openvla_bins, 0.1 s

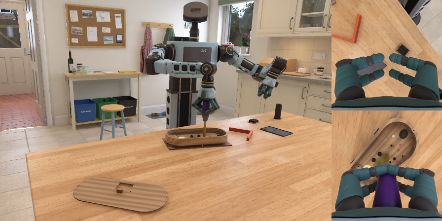R 194 20 1253, -3 97 22, 86 14 -49, 0, tips 19 -5 106, 19 6 105, -19 14 107, -19 -13 108. L 564 -72 1526, -36 89 29, 19 -24 95, 8, tips 19 12 109, 19 -12 109, -19 -12 109, -19 12 109. Base. Camera 1228, 2 -97 -25

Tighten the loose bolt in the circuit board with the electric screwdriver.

128 128 128 128 128 128 0 128 128 128 128 128 128 128 128 128 128 128 128 128 128 128 128 128 128 18 128 128 128 128 128 128 128 128 128 128 128 128 128 128 128
